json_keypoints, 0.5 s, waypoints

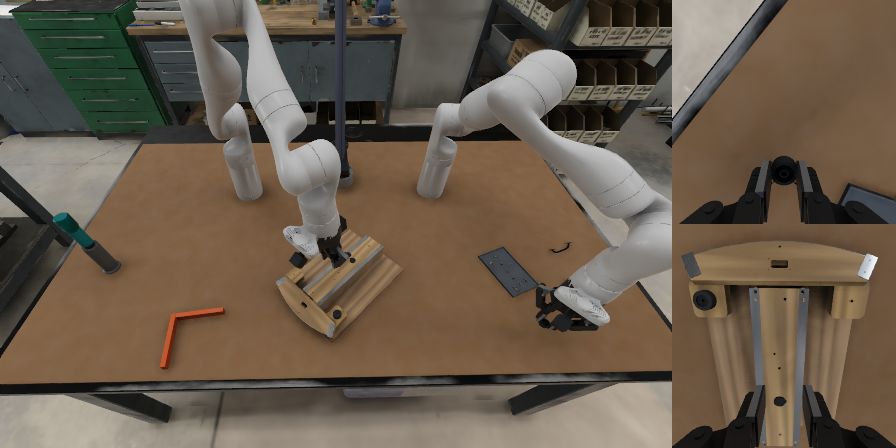R 451 -37 147, -10 10 -99, -71 -70 0, 31. L 590 484 78, 2 -4 -100, -75 -66 1, 21. Camera 879 -33 772, -65 1 -76, 2 100 0
{"right": {"points": [462.5, -49.6, 265.5, 468.8, -19.2, 146.8, 432.7, -55.1, 146.6]}, "left": {"points": [587.4, 488.7, 197.9, 574.5, 470.7, 78.2, 605.0, 497.6, 77.8]}}

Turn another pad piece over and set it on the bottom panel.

{"right": {"points": [544.7, -73.2, 291.3, 528.6, 12.7, 205.2, 492.2, -21.1, 193.4]}, "left": {"points": [555.4, 447.0, 242.1, 564.9, 381.5, 140.3, 587.9, 409.1, 131.4]}}
